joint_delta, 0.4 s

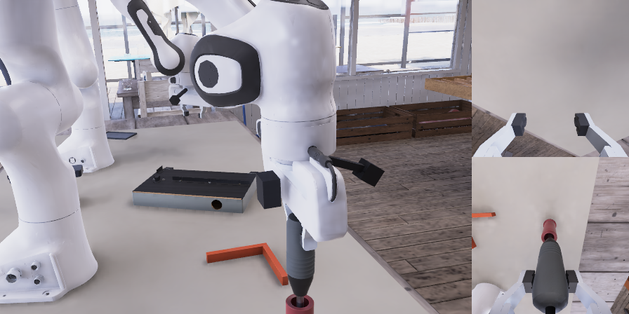R joints -19 3 -24 133 5 42 -46, 442 -708 219, 4 1 -100, 0 -100 -1, 37. L joints -9 -9 7 161 3 27 37, 431 381 149, 0 0 -100, -67 74 0, 60. Camera 260 -1189 486, 19 93 -31, 98 -21 -4

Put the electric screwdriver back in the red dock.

R500508501506506487496463 L500500500500501500499500
